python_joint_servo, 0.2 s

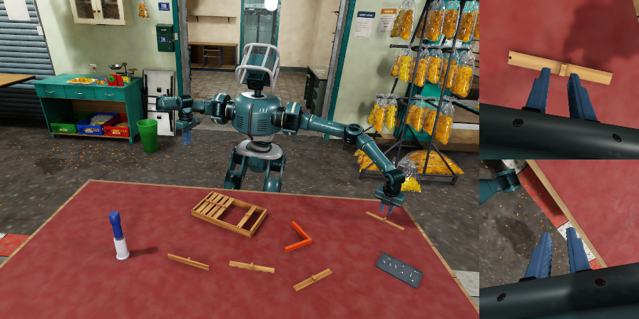R joints 102 58 -80 112 -76 106 -25, 400 -250 1035, 0 0 -100, 99 -13 0, 20. L joints 92 78 -116 46 -85 82 125, 311 728 825, -24 10 -97, 40 92 -1, 24. Torso joints 336. Base. Camera 1541 407 1625, -84 -28 -47, -33 94 3
right.servo_j([1.781, 1.004, -1.388, 1.956, -1.322, 1.858, -0.441])
right.gripper.move(0.020)
left.servo_j([1.613, 1.357, -2.033, 0.802, -1.482, 1.429, 2.178])
left.gripper.move(0.024)
torso.move(0.336)
base.move(0.000, 0.000, 0.000)

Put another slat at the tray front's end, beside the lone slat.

left.servo_j([1.526, 1.325, -2.036, 0.740, -1.416, 1.368, 2.145])
